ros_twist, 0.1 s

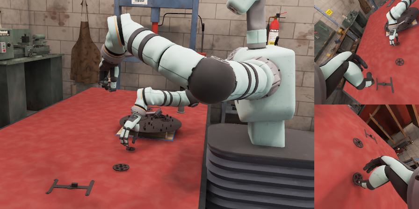R 497 -31 36, 0 0 -100, 50 87 0, 29, tips 13 23 103, 20 65 105, 5 66 104. L 490 281 311, 0 0 -100, -70 71 0, 7, tips 14 -25 90, 15 -53 91, 5 -37 62. Base. Camera 210 1106 501, 16 -96 -25, -98 -17 5

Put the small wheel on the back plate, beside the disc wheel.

right_twist: {linear: {x: 0.000, y: 0.000, z: 0.000}, angular: {x: 0.00, y: 0.00, z: 0.00}}
right_gripper: {position: 0.047}
right_thumb: {thumb_x: 0.000, thumb_y: 0.000, thumb_z: 0.000}
right_index: {index_x: 0.000, index_y: 0.000, index_z: 0.000}
right_middle: {middle_x: 0.000, middle_y: 0.000, middle_z: 0.000}
left_twist: {linear: {x: 0.000, y: 0.000, z: 0.000}, angular: {x: 0.00, y: 0.00, z: 0.00}}
left_gripper: {position: 0.007}
left_thumb: {thumb_x: 0.000, thumb_y: 0.000, thumb_z: 0.000}
left_index: {index_x: 0.000, index_y: 0.000, index_z: 0.000}
left_middle: {middle_x: 0.000, middle_y: 0.000, middle_z: 0.000}
cmd_vel: {linear: {x: 0.000, y: 0.000}, angular: {z: 0.00}}
